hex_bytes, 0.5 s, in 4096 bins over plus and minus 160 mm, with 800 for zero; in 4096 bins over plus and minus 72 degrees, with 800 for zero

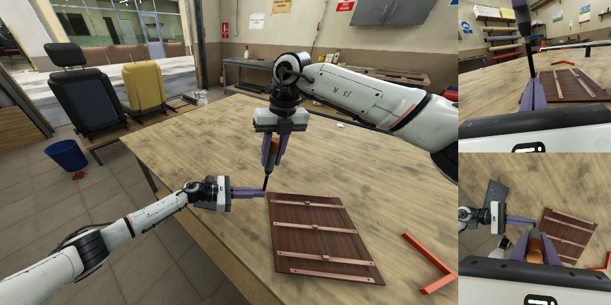R 130 320 359, 0 100 0, 100 0 5, 30. L 121 481 357, 100 8 5, 5 0 -100, 2. Base. Camera 1339, 0 62 78, 100 0 0

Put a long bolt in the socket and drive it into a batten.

800800800800800800FF58438028008018067FEFFF800800800
